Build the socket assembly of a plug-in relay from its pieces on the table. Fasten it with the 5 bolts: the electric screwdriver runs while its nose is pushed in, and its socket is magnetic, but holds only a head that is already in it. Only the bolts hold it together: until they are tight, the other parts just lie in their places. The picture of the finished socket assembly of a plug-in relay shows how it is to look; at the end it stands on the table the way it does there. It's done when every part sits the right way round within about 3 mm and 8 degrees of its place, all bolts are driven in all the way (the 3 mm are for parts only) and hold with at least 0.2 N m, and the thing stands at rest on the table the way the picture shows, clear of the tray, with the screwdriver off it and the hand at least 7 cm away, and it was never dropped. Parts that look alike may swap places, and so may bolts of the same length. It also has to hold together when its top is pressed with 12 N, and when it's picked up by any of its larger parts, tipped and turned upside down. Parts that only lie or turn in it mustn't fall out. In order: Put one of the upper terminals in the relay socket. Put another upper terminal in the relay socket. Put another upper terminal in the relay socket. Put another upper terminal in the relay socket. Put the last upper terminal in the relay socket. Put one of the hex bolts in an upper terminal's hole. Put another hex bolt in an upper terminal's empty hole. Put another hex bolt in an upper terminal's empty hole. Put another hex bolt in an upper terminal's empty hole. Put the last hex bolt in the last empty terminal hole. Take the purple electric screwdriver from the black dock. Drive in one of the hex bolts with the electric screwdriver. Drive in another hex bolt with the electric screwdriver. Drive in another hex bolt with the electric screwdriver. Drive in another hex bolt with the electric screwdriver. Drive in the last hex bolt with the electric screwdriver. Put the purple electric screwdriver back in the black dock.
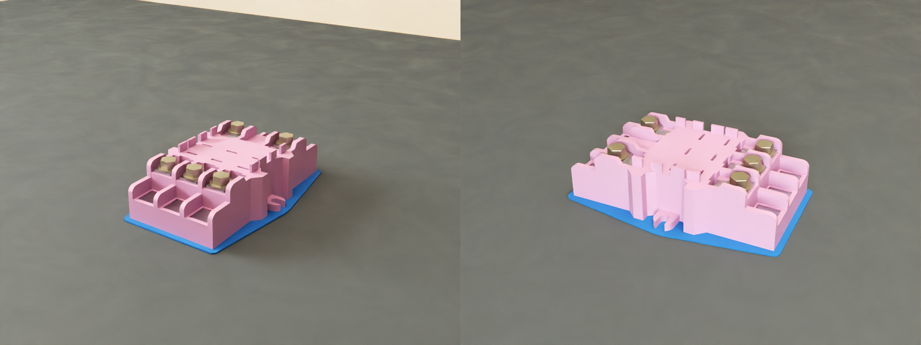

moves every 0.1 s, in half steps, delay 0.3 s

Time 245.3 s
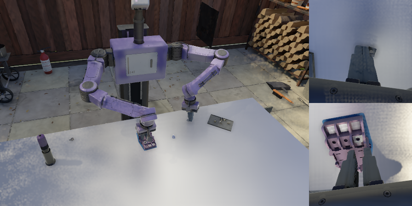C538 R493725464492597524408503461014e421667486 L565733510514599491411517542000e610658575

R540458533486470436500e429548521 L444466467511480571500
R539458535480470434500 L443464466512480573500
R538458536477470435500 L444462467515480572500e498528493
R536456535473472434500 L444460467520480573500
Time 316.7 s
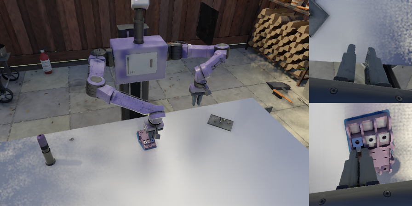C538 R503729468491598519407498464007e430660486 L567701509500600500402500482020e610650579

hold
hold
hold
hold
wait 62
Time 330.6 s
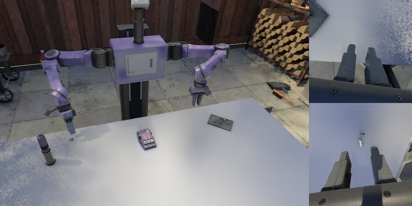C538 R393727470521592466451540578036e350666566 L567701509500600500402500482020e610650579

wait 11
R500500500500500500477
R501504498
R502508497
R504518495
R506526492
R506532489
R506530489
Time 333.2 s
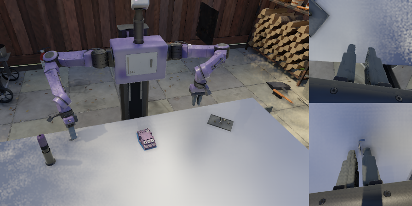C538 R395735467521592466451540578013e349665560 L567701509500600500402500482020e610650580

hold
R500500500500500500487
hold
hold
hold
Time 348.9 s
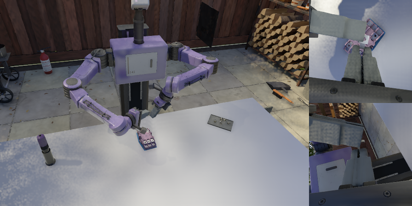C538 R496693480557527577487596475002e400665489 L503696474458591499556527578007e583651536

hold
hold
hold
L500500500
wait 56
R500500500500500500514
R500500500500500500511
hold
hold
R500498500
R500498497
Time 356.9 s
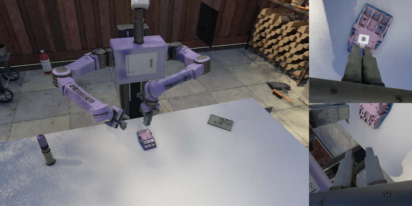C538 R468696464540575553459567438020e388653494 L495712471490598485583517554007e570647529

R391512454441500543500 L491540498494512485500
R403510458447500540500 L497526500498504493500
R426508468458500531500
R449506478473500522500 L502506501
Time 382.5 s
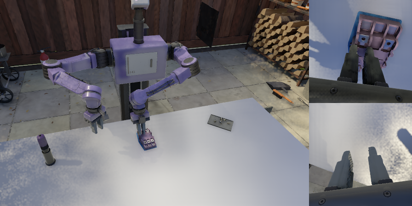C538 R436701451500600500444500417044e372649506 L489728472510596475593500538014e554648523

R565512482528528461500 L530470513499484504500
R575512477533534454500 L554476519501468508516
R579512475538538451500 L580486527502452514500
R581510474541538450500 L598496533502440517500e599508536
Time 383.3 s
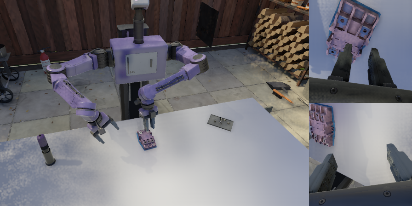C538 R453703445539589522432544442086e379652500 L503723477509597478579507562030e566645527

R568502477546526463500 L623508537503426515500
R555502481539520469500 L622508535503426515500
R538500486526514479500 L622508535505426514500
R523500493515508487500 L620508537505426514500e574524587
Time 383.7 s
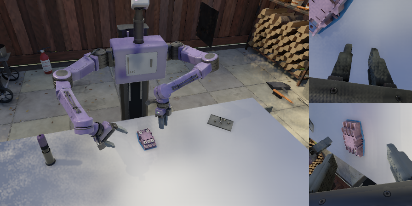C538 R466704441564569535438573470086e387657494 L523724483507598482546513588030e584647537

Re508516496 L622508538505426514500
L624506539506426512500
R502502501500500500500 L624508539506426512500
R500500500 L624508539505426509500
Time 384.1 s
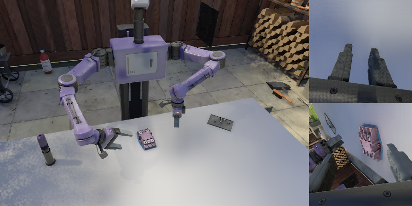C538 R472704438574555539446583486086e394662491 L542725489505599486505513599030e597650550

L622508538505424509500
L620508537507424508500
L622506535507424508500
L623504534507426508500
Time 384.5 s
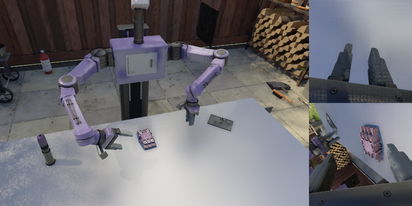C538 R472705438574554539446583487086e394663491 L563726496503600491464510593030e607654566

L623504537506426505500
L619506536506430505500
L606506533508436503500
L586504526506448502500
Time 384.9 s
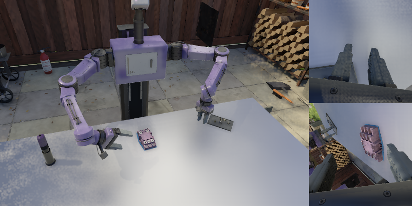C538 R472704438574554539446583487086e394663491 L582727501501600495428504569030e611656579

L559502518504464501500
L534502511503478500500
hold
L504500501
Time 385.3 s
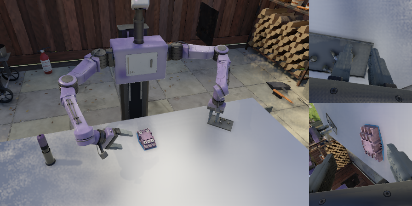C538 R472704438574554539446583487086e394663491 L599728507500600499409500540030e612657587

hold
hold
hold
hold
hold
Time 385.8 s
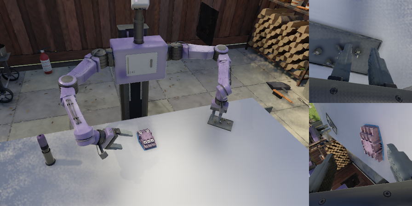C538 R472704438574554539446583487086e394663491 L602728507500600500406500534030e612657588

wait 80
L500500500500500500486
L500502500
L502506501
L503514500
L503524500
L501528498
L500530500
L500526500
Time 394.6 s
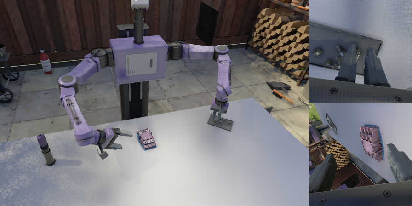C538 R472704438574554539446583487086e394663491 L602730507500600500406500534016e612657588

L499522502
L500518500
L500514500
L500508500
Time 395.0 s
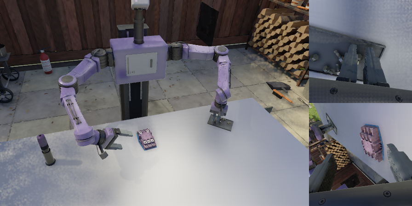C538 R472704438574554539446583487086e394663491 L602735507500600500406500534016e612658587

hold
hold
L500500500500500500484
hold
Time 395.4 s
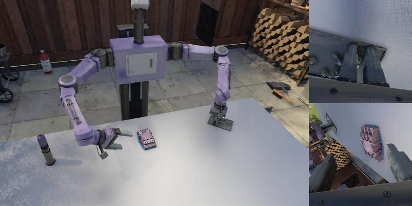C538 R472704438574554539446583487086e394663491 L602736507500600500406500534016e612658587

hold
hold
hold
hold
hold
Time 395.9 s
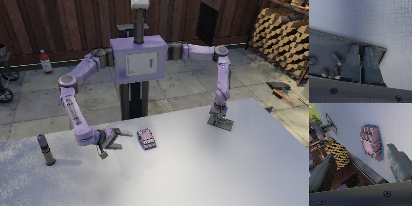C538 R472704438574554539446583487086e394663491 L602737507500600500406500534010e612658587

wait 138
L500496500
L500492500
L496484499499500502500
L490474497499502504500
L469468491497508510500
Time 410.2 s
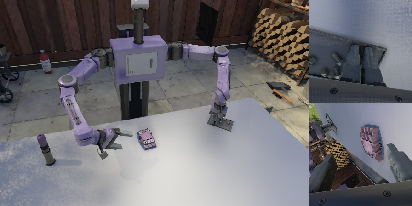C538 R472704438574554539446583487086e394663491 L602736507500600500406500534010e612658587

L444466485495516519500
L411472477492524530500
L385478472489532537500
L369484470484536543500
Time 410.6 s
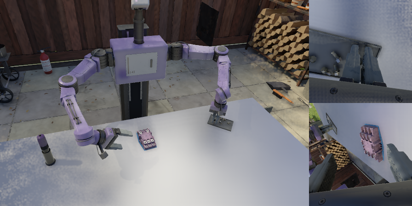C538 R472704438574554539446583487086e394663491 L600732507497600499407497536010e612658587

L365486469482538547500e497516478
L362486467479538547500
L360484466476536547500
L356484465475536546500
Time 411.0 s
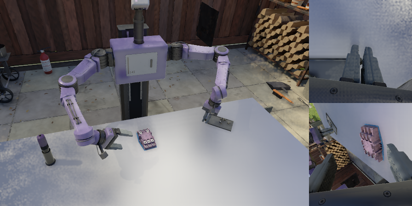C538 R472704438574554539446583487086e394663491 L582729502477597496417482552010e612657585

L356484468472534546500
L359484467470532545500
L359484467467530546500
L360482466465528546500e484546458
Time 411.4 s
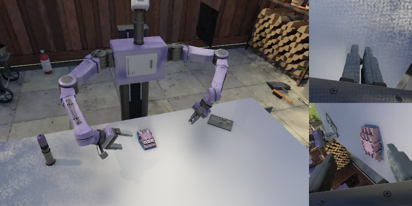C538 R472704438574554539446583487086e394664491 L559727497452587492436471571010e611660580

L360482466462528546500
L362480467460526545500
L363480465459522544500
L363480465459520544500
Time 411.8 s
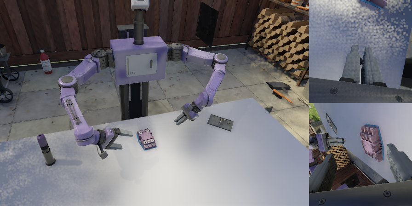C538 R472704438574554539446583487086e394664491 L536724491430571488457472586010e609665572

L364482466457516543500
L376488471460514540500
L393496476464510533500
L423506482473506525500
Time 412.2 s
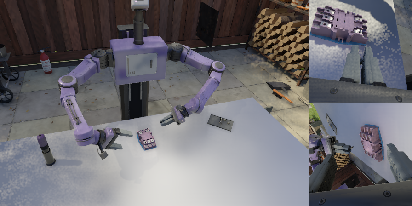C538 R472704438574554539446583487086e394664491 L514721485414548486475483595010e605674564

L453516489483504515500
L479520494
L491516498498500503500
L497510500
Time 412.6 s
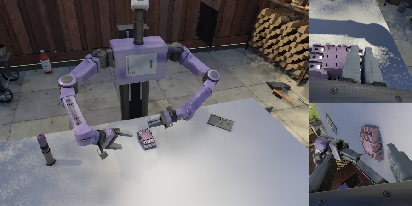C538 R472704438574554539446583487086e394664491 L497720481406529484483498599010e597686558

hold
hold
hold
hold
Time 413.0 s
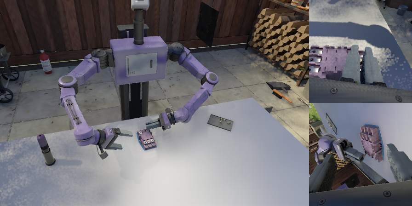C538 R472704438574554539446583487086e394664491 L495723481405527484483500599010e595690557

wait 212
L499504502
L497508500
L497512500
L500510500
L502508501
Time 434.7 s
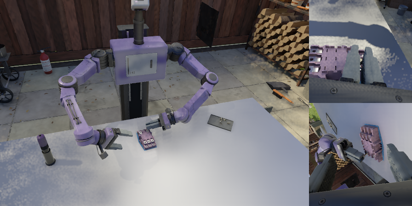C538 R472704438574554539446583487086e394664491 L495723481405527484483500599010e595690557

L503506500
L501506498
L501506498
hold
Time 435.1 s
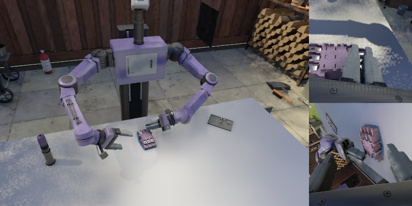C538 R472704438574554539446583487086e394664491 L495725481405527484483500599010e594691557

hold
hold
hold
hold
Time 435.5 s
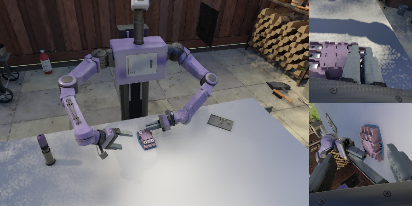C538 R472704438574554539446583487086e394664491 L495726481405527484483499599010e594692557

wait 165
L500500500499500502514
L500500500499500502507
hold
hold
hold
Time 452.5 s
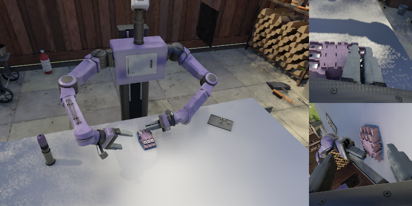C538 R472704438574554539446583487086e394664491 L495726481405527484483500599023e594692557

L499498502
L500494500
L503484502501500498500
L510474503501500496500
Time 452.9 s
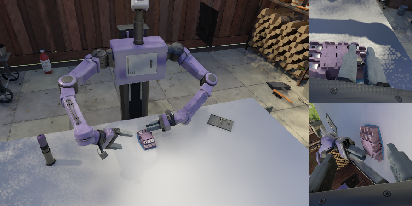C538 R472704438574554539446583487086e394664491 L495726481405526484483500599017e594692557

L532472507503500490500
L558478509506500482513
L592490518509498475500
L619500523513496467500
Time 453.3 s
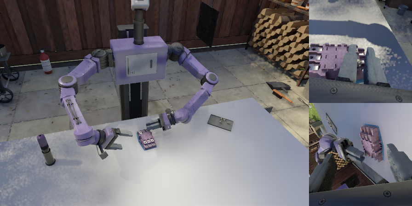C538 R472704438574554539446583487086e394664491 L496723481405527484483500599017e595691558

L634510530515496461500
L639512529516496459500
L639512529517496458500
L640512527516496457500
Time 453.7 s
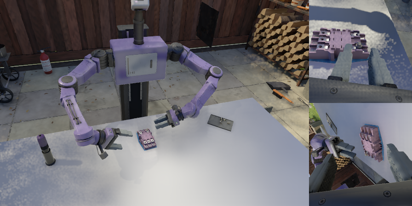C538 R472704438574554539446583487086e394664491 L511722484410542484481497598030e601682562

L642512528516496457500
L648512528514496458500
L650510527514494458500
L650510527513494457500
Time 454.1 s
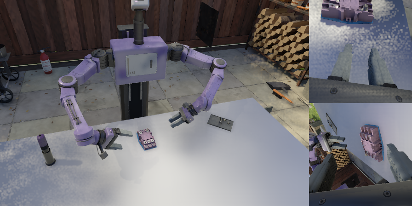C538 R472704438574554539446583487086e394664491 L534723489423562486478494597030e608672570

L648512528514494455500
L647512532514494455500
L647510532514494455500
L650508532513492457500
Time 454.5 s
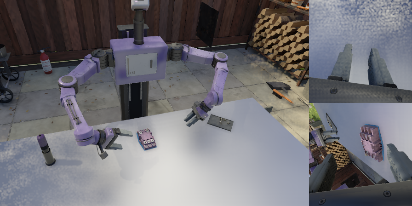C538 R472704438574554539446583487086e394664491 L558725493440579489473492596030e611665578

L651508530511492456500
L651510530511492456500
L650510532511492456500
L647510532511492456500
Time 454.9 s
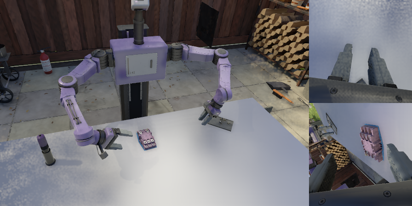C538 R472704438574554539446583487086e394664491 L582727498461592493467493594030e612661583

L636510529509492459500
L620508527508494463500
L588506517505496474500
L557502511503498482500
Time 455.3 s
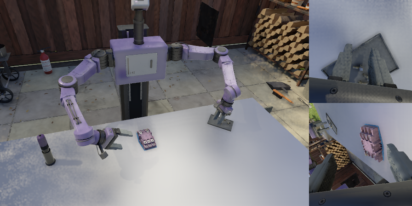C538 R472704438574554539446583487086e394664491 L605728503484599497461496592030e612659587

hold
hold
hold
L502500501501500498500
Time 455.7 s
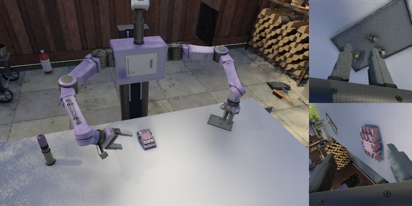C538 R472704438574554539446583487086e394664491 L620729506498600499459500591030e612658588

hold
L500500500
hold
hold
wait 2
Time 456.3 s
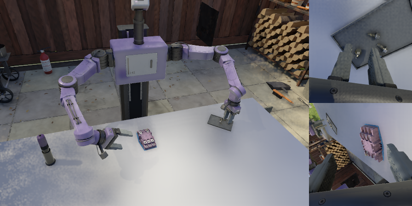C538 R472704438574554539446583487086e394664491 L620729506499600500459500591030e612658588

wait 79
L500500500500500500486
L500502500
L500506500
L500516500500502500500
L500524500500504500500
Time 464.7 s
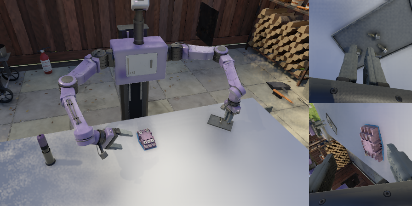C538 R472704438574554539446583487086e394664491 L620729506499600500459500591016e612658588

L500528500500506500500e500514497
L500526500
L500522500
L500520500
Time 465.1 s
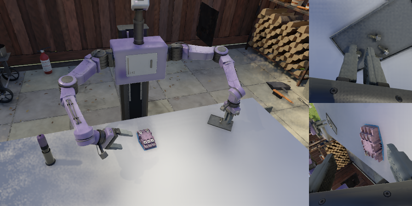C538 R472704438574554539446583487086e394664491 L620732506500600500460500592016e612658587

L500516500
L500514500
hold
hold
